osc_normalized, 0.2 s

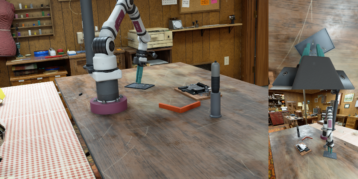R 253 309 36, -21 0 -98, 0 100 0, 22. Camera -315 -1402 450, 29 92 -25, 95 -32 -7

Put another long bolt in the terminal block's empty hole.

[0.000, 0.000, -0.013, 0.000, 0.000, 0.000, 0.74]
